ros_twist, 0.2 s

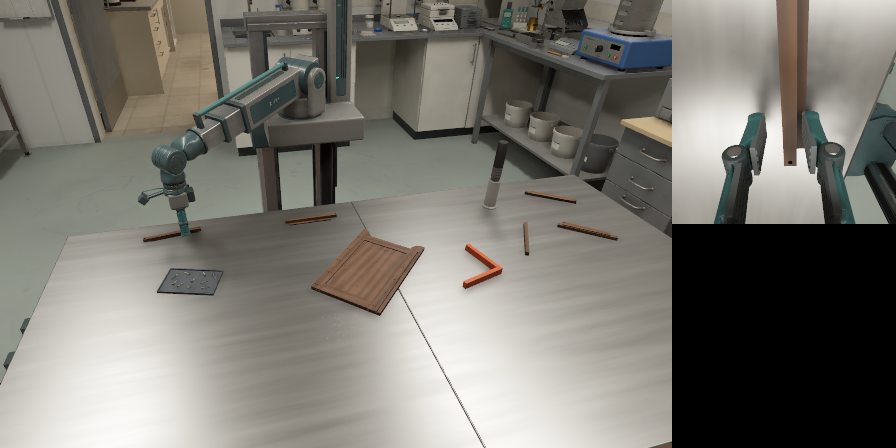R 419 -430 26, 0 0 -100, -99 -15 0, 30. Base. Camera 1616 -252 773, -81 20 -55, 24 97 0

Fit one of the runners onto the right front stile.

twist: {linear: {x: -0.006, y: 0.001, z: -0.001}, angular: {x: 0.00, y: 0.00, z: 0.00}}
gripper: {position: 0.030}
cmd_vel: {linear: {x: 0.000, y: 0.000}, angular: {z: 0.00}}
